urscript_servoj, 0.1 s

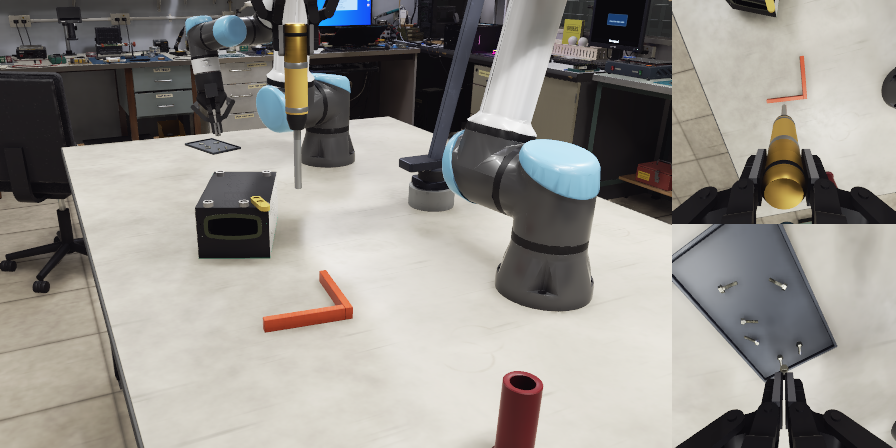R joints -68 -5 137 120 88 -147, 304 -638 69, -5 22 -98, -98 18 9, 2. L joints -8 -15 95 80 90 -112, 449 340 401, 0 0 -100, -97 24 0, 30. Camera 755 1112 471, -40 -84 -36, -91 42 1
servoj([-1.1829, -0.0945, 2.3972, 2.0900, 1.5318, -2.5698]) # right
rq_move(250) # right
servoj([-0.1407, -0.2651, 1.6621, 1.3959, 1.5712, -1.9518]) # left
rq_move(166) # left

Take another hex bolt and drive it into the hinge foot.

servoj([-1.0346, -0.1647, 2.3759, 1.9706, 1.5909, -2.2638]) # right
rq_move(254) # right
servoj([-0.1426, -0.2655, 1.6602, 1.3937, 1.5686, -1.9538]) # left
rq_move(254) # left
